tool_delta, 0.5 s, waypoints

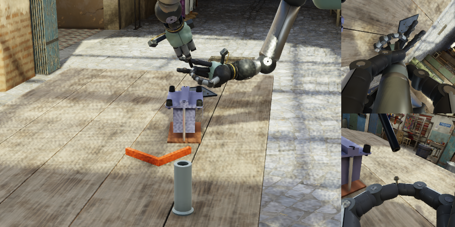R 74 443 1885, -85 0 -52, -49 -35 80, 0, tips 0 -8 128, 23 93 137, 0 5 130, -23 89 139. L 42 319 1770, 21 61 76, -34 -68 65, 24, tips 0 18 144, 23 1 144, 0 -24 146, -23 3 143. Camera 568, 0 29 96, 100 1 0

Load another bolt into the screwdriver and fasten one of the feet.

R500499499501473499501t500503498i500501499m500497499r500499501 L452533523543530532486t500482493m500526489r500502500
